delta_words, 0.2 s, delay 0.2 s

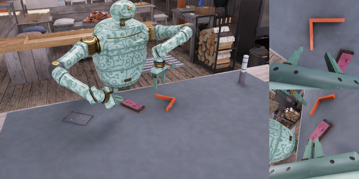R -111 651 1120, 57 51 65, 36 55 -75, 6. L 121 639 1264, 0 100 1, -65 0 -76, 68. Base. Camera 1503, -2 47 88, 100 5 0

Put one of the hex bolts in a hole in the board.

R right 48 down 17 away 13 tipnear 8 ccw 12 tipright 27 close 3 L right 0 open 1 B500500500
